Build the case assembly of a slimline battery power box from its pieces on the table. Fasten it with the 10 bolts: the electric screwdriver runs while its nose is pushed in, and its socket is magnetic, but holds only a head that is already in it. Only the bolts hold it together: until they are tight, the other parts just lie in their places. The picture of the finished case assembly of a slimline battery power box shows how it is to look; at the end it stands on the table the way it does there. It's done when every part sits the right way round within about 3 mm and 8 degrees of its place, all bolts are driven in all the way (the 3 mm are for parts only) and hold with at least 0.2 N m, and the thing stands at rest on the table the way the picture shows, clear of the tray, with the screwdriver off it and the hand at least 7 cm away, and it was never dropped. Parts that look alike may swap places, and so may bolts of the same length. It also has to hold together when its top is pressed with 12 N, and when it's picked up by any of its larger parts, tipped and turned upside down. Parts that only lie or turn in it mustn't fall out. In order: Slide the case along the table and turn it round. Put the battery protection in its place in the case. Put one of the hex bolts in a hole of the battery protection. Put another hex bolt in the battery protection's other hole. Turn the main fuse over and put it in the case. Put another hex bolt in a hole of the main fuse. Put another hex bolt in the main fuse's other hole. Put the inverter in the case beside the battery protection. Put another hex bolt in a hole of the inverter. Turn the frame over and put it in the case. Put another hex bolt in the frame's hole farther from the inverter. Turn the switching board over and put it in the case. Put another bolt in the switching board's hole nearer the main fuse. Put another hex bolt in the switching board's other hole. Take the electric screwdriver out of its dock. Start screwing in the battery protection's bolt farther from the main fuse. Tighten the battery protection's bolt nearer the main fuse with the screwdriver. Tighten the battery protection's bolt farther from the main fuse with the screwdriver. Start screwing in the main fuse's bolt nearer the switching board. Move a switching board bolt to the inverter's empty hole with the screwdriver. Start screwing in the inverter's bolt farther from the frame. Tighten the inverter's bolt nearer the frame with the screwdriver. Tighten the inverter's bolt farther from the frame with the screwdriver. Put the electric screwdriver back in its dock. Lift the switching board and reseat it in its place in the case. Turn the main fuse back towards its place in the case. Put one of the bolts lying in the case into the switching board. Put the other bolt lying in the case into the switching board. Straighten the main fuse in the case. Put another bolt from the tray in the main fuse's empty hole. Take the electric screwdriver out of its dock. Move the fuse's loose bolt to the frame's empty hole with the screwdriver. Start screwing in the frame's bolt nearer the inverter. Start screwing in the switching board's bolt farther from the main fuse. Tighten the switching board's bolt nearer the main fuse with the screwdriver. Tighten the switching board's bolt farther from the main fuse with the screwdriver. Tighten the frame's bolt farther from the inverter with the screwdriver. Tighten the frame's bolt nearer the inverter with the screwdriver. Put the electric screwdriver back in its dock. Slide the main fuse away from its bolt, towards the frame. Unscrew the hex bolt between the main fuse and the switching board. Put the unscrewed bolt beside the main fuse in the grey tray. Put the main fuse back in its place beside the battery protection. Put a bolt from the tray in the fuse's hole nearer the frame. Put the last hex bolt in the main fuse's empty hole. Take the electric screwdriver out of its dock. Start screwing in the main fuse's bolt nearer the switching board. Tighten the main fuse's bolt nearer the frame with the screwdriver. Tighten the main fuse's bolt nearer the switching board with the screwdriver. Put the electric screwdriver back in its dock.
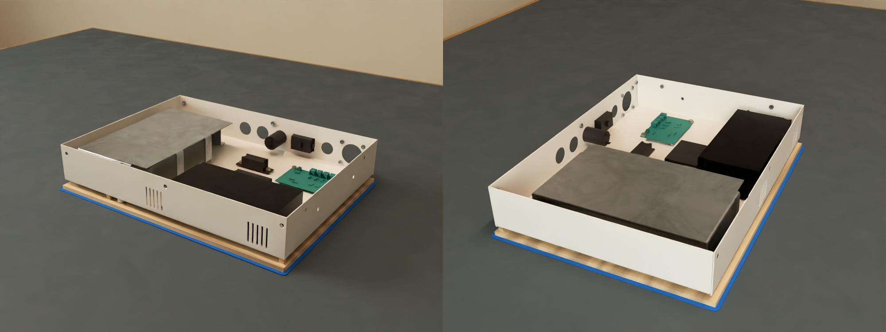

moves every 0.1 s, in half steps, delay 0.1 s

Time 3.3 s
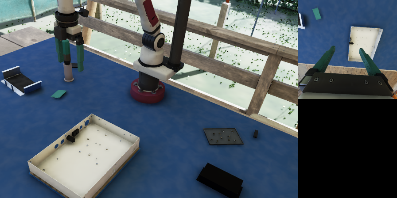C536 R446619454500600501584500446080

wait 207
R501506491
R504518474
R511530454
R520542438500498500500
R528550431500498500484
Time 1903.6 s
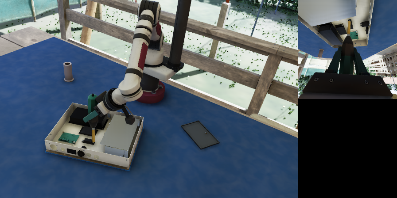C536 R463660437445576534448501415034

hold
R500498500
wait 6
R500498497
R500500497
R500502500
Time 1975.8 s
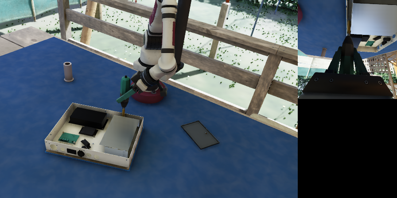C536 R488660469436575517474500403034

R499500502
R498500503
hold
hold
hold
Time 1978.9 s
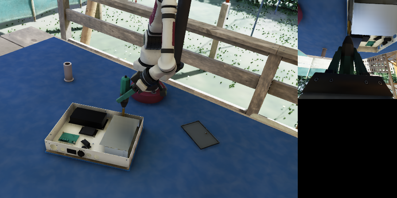C536 R488660470436575517474500403034

hold
hold
R500500500
R500496500
hold
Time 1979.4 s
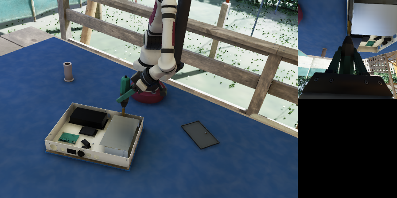C536 R488660470436575517474500403034

hold
R500502500
R500504500
R500504500
R500504500
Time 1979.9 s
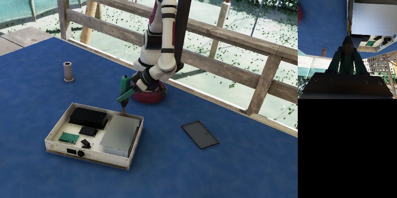C536 R488660470436575517474500403034

hold
hold
hold
hold
hold
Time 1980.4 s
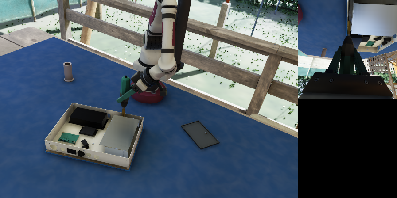C536 R488660469436575517474500403034

hold
hold
hold
hold
hold
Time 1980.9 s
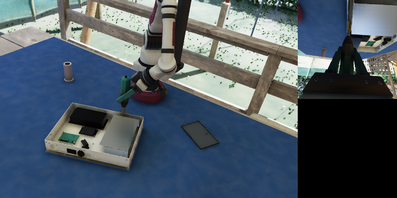C536 R488660469436575517474500403034

hold
hold
hold
hold
hold
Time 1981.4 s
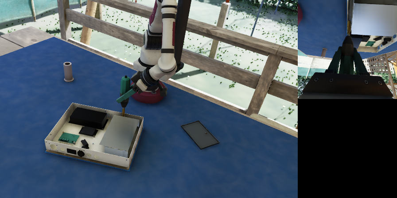C536 R488660469436575517475500403034

hold
hold
hold
hold
hold
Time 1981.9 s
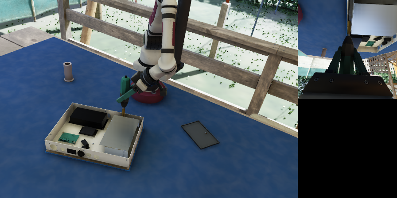C536 R488660469436575517475500403034

hold
hold
hold
hold
hold
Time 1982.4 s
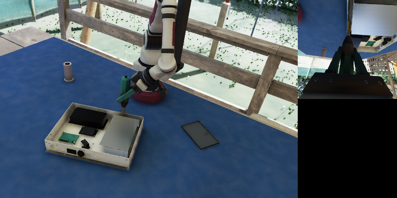C536 R488660469436575517475500403034

hold
hold
hold
hold
hold
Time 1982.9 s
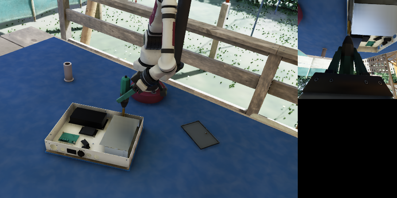C536 R488660469436575517475500403034

hold
hold
hold
hold
hold
